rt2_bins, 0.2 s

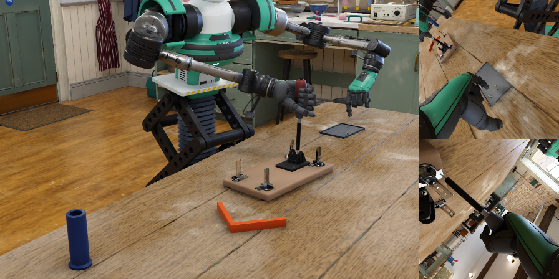R 606 -81 181, 98 -19 -10, 17 96 -22, 0, tips 35 63 103, 20 36 70, 6 35 70, -9 30 67, -21 29 65. L 437 370 69, 2 18 -98, 7 98 18, 51, tips 15 -2 125, 15 -92 125, 6 -43 74, -10 -41 66, -21 -39 60. Base. Camera 1612 -1289 594, -73 60 -31, 64 77 -1

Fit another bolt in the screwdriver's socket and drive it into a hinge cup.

0 129 128 127 128 128 128 255 128 128 128 128 128 128 128 128 128 128 128 128 128 128 128 128 128 128 128 128 128 119 128 128 128 128 128 128 128 128 128 128 128 128 128 128 128 128 128 128
